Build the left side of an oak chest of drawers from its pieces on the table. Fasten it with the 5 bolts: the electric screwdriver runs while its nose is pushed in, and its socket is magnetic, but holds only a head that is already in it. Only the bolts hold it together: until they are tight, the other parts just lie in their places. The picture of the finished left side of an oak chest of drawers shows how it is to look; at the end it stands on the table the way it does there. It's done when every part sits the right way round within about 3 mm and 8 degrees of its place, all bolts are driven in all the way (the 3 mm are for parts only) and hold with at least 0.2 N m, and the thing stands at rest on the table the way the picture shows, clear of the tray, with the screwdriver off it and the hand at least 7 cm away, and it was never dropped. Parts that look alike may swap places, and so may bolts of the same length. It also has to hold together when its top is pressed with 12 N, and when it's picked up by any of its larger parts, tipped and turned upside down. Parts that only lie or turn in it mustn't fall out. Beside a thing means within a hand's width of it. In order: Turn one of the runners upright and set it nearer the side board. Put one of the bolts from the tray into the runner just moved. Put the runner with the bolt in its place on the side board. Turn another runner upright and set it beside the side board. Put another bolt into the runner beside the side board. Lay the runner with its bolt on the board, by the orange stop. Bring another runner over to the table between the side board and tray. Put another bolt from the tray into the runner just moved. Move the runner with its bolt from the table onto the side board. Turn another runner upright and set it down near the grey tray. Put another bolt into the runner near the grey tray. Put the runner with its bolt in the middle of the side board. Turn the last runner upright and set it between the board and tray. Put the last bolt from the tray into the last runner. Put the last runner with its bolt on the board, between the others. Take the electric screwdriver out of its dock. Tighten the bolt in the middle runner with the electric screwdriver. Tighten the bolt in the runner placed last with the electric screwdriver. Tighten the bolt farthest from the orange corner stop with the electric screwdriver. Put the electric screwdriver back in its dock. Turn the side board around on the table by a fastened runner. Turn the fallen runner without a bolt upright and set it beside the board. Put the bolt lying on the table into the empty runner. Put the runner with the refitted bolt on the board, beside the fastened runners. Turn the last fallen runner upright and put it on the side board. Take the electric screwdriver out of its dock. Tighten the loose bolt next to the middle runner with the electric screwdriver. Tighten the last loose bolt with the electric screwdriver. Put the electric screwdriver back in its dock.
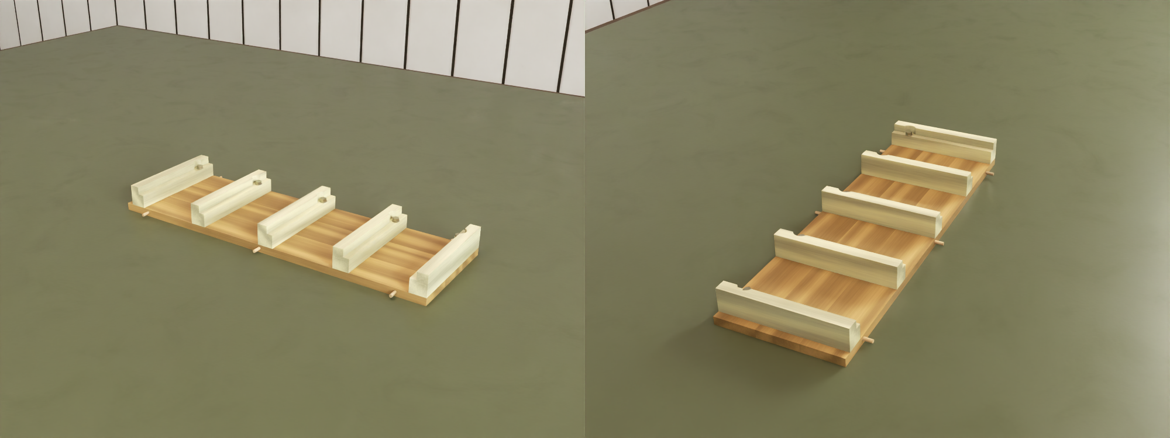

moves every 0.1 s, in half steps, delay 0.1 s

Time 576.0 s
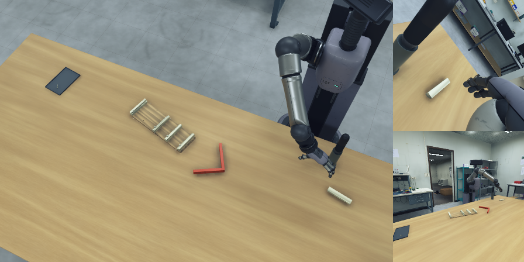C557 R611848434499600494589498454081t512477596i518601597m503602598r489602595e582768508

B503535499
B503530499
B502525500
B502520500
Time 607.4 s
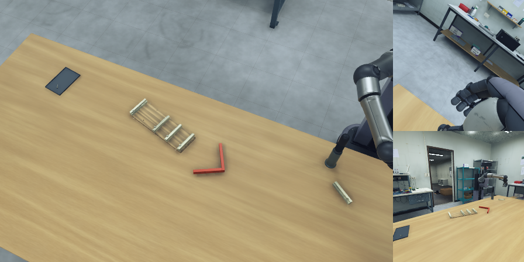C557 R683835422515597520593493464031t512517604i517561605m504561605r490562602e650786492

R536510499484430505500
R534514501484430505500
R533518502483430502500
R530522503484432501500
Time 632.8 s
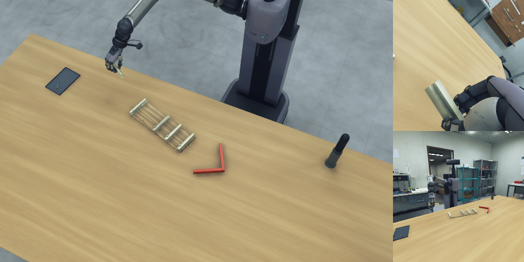C557 R402852563499600498431498428011t512527604i517551605m503549605r490547602e468789632

R504568505
R503570502
R503570502
R502570501
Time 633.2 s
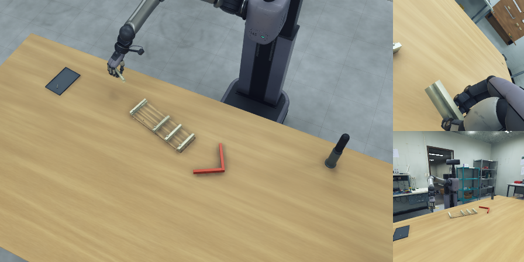C557 R403863564499600498430498428011t512527604i517551605m503549605r490547602e467792630

R502570501
R502572501
R502568501
R502554501
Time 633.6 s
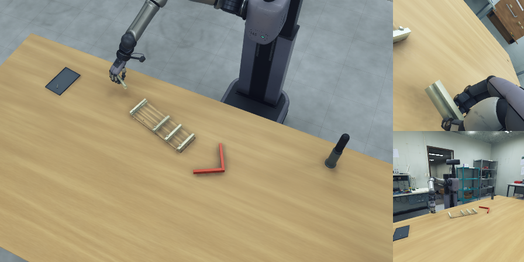C557 R402875564499600498430498428011t512527604i517551605m503549605r490547602e466797627

R503536500
R503522500
R503514500
R503508500
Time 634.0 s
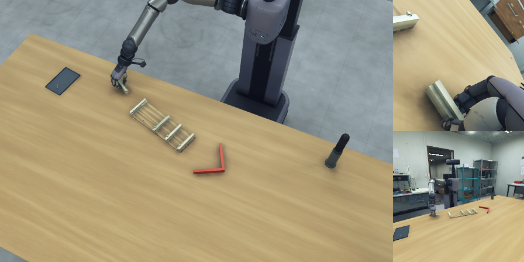C557 R402882564499600498430498428011t512527604i517551605m503549605r490547602e465800625

R503506500t500507498i500496499m500498499
Rt500502500i500499500m500499500r500499500
Rt500499500i500501500m500501500r500501500
Rt500498500i500502500m500502500r500503500
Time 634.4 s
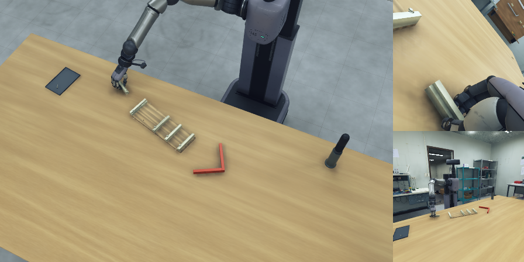C557 R403883564499600498430498428012t512526604i517552605m503549605r490547602e465801625

Rt500497500i500503500m500504500r500504500
Rt500496500i500504500m500505500r500505500
Rt500494500i500506500m500509500r500509500
Rt500496500r500509500
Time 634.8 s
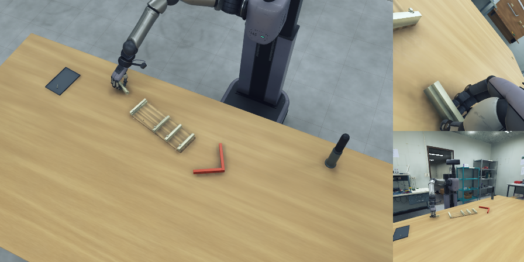C557 R403883564499600498430498428020t512522604i517555605m503554605r490552602e465801625

Rr500507500
Ri500502500r500504500
hold
Rt500499500
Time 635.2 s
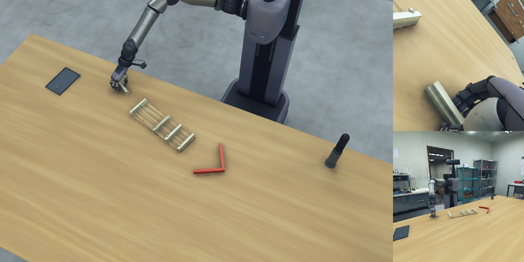C557 R403883564499600498430498428029t512519604i517560605m503560605r490561602e465801625

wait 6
R503494500
R503490500
R501482498
R501474498
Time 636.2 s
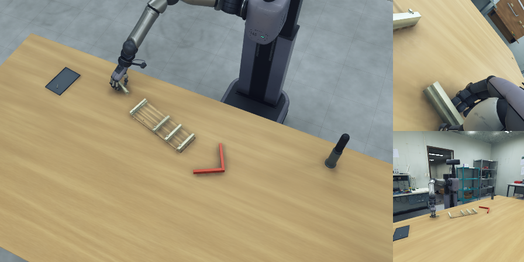C557 R402882564499600498430498428029t512519604i517560605m503560605r490561602e465800625

R502464501
R502458501
R503464502e502488517
R502476501
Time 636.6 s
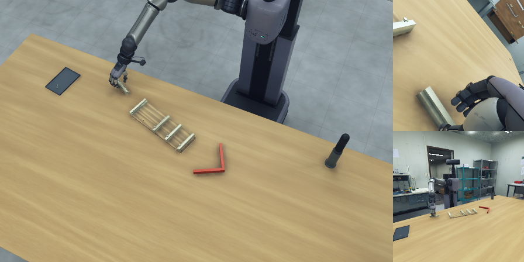C557 R402876564499600498430498428029t512519604i517560605m503560605r490561602e466797627

R503488500
hold
hold
hold
hold
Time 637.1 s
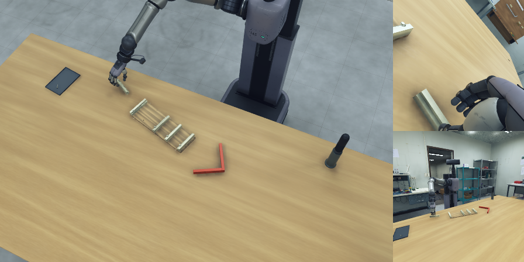C557 R402875564499600498430498428030t512518604i517561606m503560605r490560602e466797628

Ri500501501
Rt500493502i499509502m500493497r500495498
Rt500483501i497519501m501480481r500484489
Rt500476499i496524498m502479468r501475472
Rt501478498i497520497m502486467r502479461
Ri498511497m501495479r501490467
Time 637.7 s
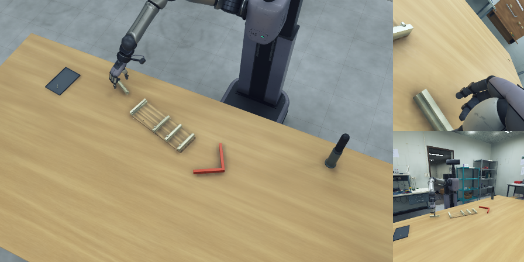C557 R402875564499600498430498428056t512493604i513587604m505537571r491534568e466797628

Rm500499488
hold
Rr500500497
Rt500499500
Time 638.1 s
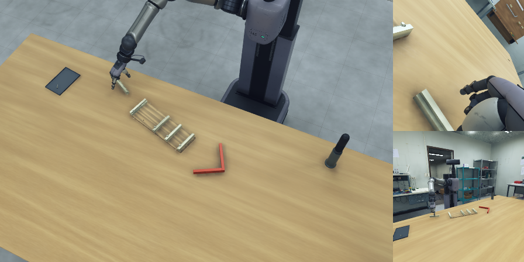C557 R402875564499600498430498428061t513489603i513589604m505537563r491534555e466797628

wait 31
Rt500502501i500498501
R506492499500494500500t500509500i500489498
R510484497498486499500t500512497i500483490
R522476491497476498500t500512493i500485488
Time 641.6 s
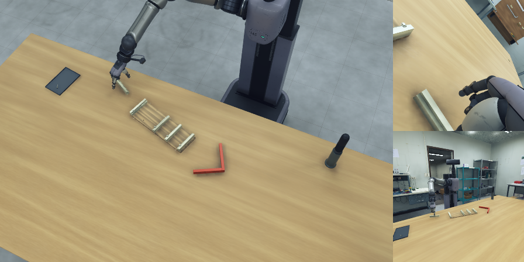C557 R403874564499600498432498426047t513498604i513577602m505537563r491534555e466797629

R535472484497464498500t500512487i501490489
R554474475496452495500t500511489i501490495
R568476469496442492500t500511493i501490498
R580480463494434491500t500510497i501488500
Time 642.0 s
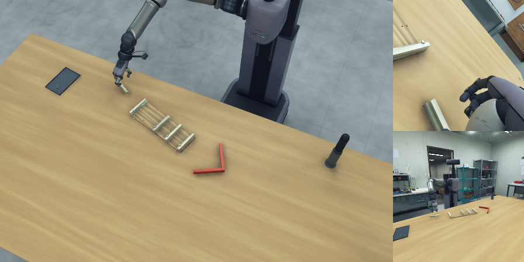C557 R410871560502600497452498412025t513512591i514563591m505537563r491534555e465800633

R591482458496430489500t501512499i501489500
R596486455496426489500t501509500i500495500
R598490453498426489500t501506500i501496500
R600494453498426489500t500505500
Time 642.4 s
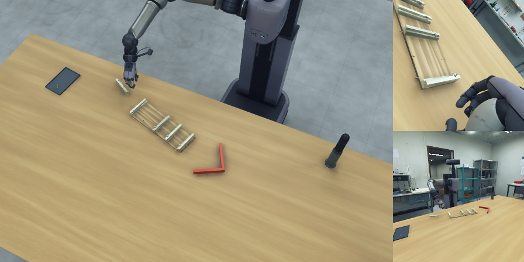C557 R424869552509600497490498401009t514523591i515554592m505537563r491534555e465803632

R602496451500426487500t499497499i500497499m500500499
R604498451501426488500t500502498i501491497m500500498r500500498
R604498451501428488500t501508495i502487493m500500497
R604500448503428490500t502513494i503486492m500500497r500500497
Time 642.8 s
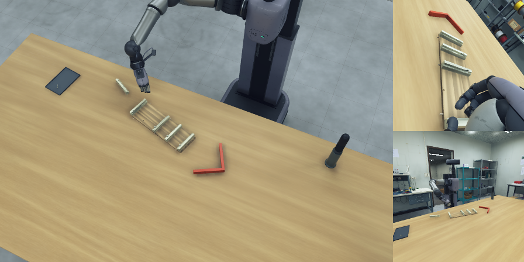C557 R441868544516599503531498405002t514527589i516545589m505537561r491534554e465803622

R603504449506428489500t502512495i502492495m500500497
R602508451507428490500t500497503i498510506m500500502r500500502
R602512451507428490500i498510505m500500502
R595512456506432492500t499495503
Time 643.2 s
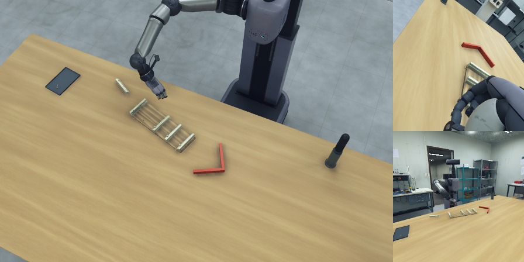C557 R457870535518598513566498425000t515530589i516548590m505537561r491534554e468804607

R586514462506438492500m500500502
R570516470506446495500t500499501
R556516475505454496500
R542516481504462498500
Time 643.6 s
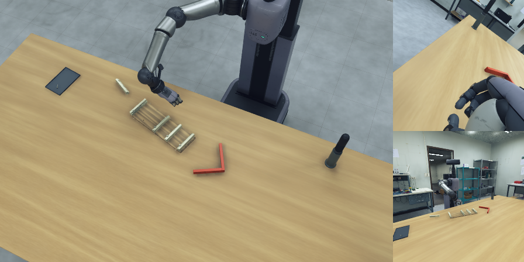C557 R470873529515596522586498450004t515527590i515551591m505537562r491534555e473808593

R527514488504470498500
R516510492503480500500
hold
hold
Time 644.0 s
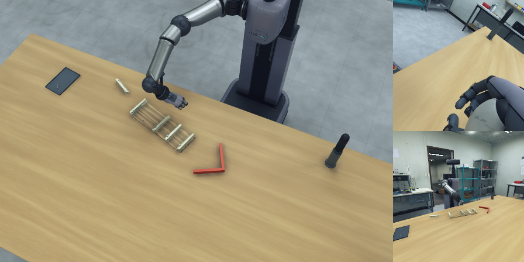C557 R473875527513596525593497462004t515528590i515551591m505537562r491534555e477811587

hold
hold
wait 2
B500499500
B501495500
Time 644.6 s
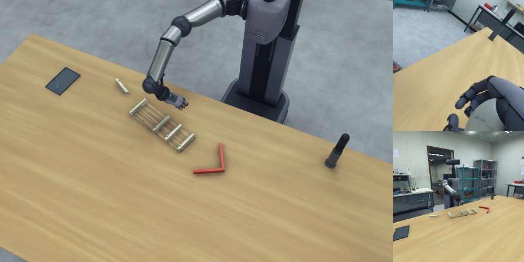C557 R473875527513596526593498462004t515528590i515551591m505537562r491534555e477811586

B503488500
B505481500
B507474500
R499500502 B509468500
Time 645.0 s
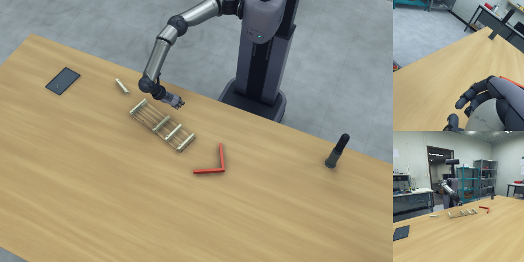C557 R466875529513596526593498462004t515528590i515551591m505537562r491534555e470811588

B510462500
B511456500
B512450500
B514446500
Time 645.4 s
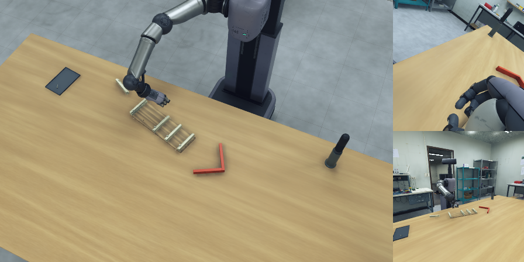C557 R447875533513596526593498462004t515528590i515551591m505537562r491534555e451811592

B515442500
B516438500
B517435500
B518433500
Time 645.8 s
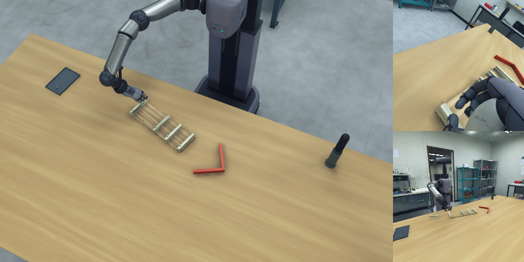C557 R416875539513596525593498462004t515528590i515551591m505537562r491534555e424811598

B518431501
B518430501
B518430500
B518430500
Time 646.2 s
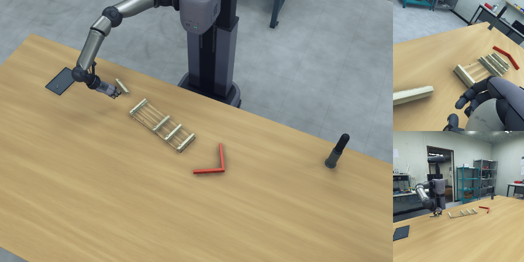C557 R389875545513596525593498463004t515528590i515551591m505537562r491534555e393811604

B517432500
B517434500
B516437500
B515440500
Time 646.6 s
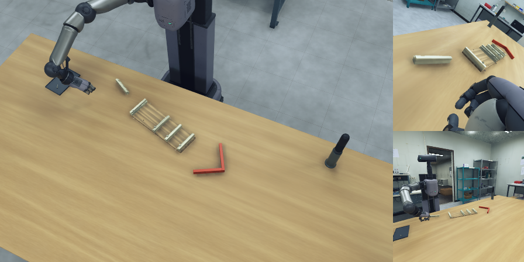C557 R357875552513596526593498463004t515528590i515551591m505537562r491534555e364811610

B514443500
B514448500
B513453500
B511459500
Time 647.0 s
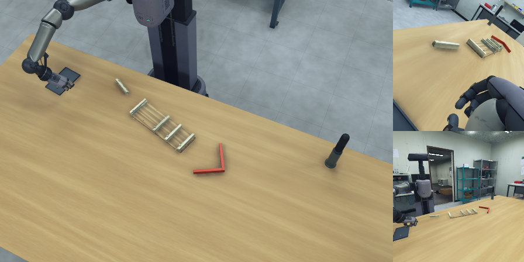C557 R334875556513596526593498463004t515528590i515551591m505537562r491534555e341811615

B509465500
B507471500
B505478500
B504485500
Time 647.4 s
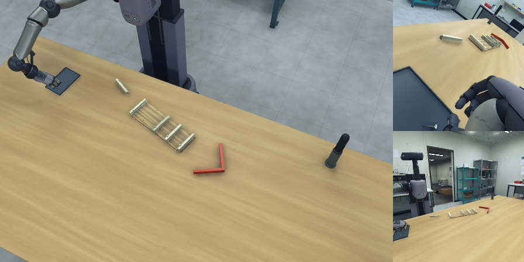C557 R323875559513596525593498463004t515528590i515551591m505537562r491534555e328811618

B502491500
hold
hold
hold
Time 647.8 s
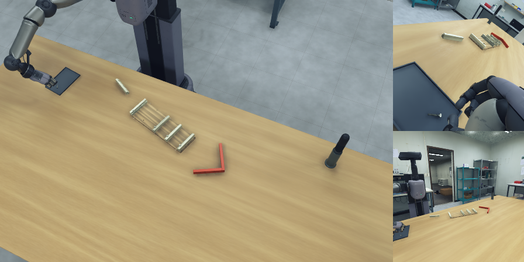C557 R321875560513596525593498463004t515528590i515551591m505537562r491534555e325811619

hold
hold
hold
hold
hold
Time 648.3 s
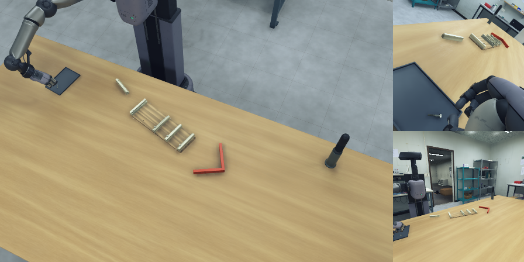C557 R321875559513596526593498463004t515528590i515551591m505537562r491534555e326811619

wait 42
R503500502t500499500i500501500
R508508506
R513520510i500501500
R519530512t500499500
R520538513
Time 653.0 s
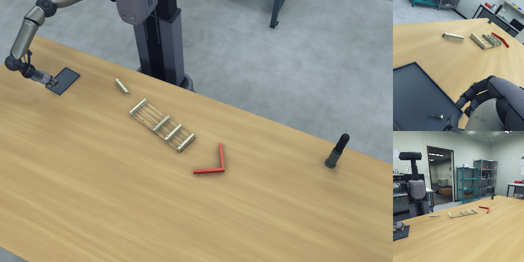C557 R322877560513596526593498463005t515527590i515552592m505537562r491534555e325811620

R517540510
R510540507
R505532504
R503524502
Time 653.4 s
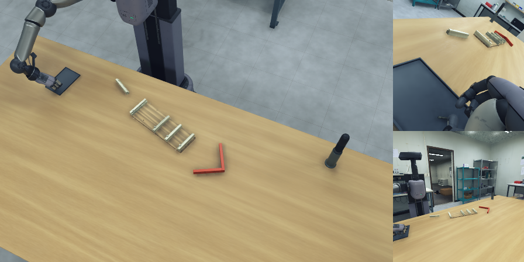C557 R324883562513596526593498463006t515526590i515552592m505537562r491534555e324814620

hold
hold
hold
R503500500
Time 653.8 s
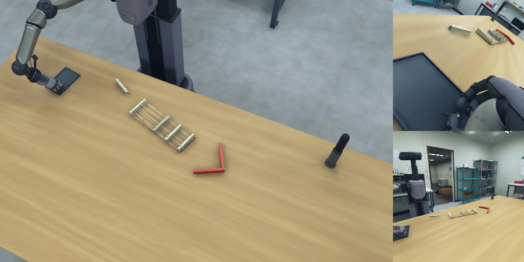C557 R325886562513596526593498463006t515526590i515552592m505537562r491534555e325815620

hold
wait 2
R502502501
R500506503
R500508503
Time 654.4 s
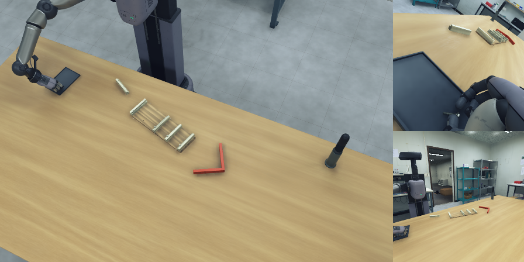C557 R325887562513596526593498463006t515526590i515552592m505537562r491534555e325815620

R502506501
R503504500
R502498501
hold
Rt500500501
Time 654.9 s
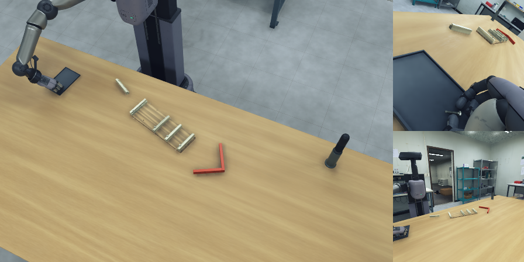C557 R325887562513596525593498463006t515526590i515552591m505537562r491534555e325816620

hold
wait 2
R503498500t499503500i500496500
Rt499504500i500495500
Rt500504500
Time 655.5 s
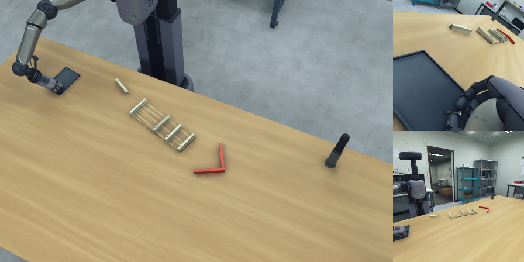C557 R324887562513596526593498463003t515528590i515551592m505537562r491534555e325816620

Rt500503500i500495500
Rt500503500i500495500
Ri501495500
Rt500503500
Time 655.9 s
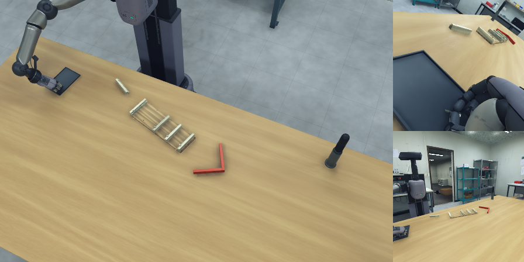C557 R325887562513596526593498463000t514532590i516545592m505537562r491534555e325816620

Rt500501500
Ri500499499m500500499
Rm500500498r500500499
Ri500498499r500500498
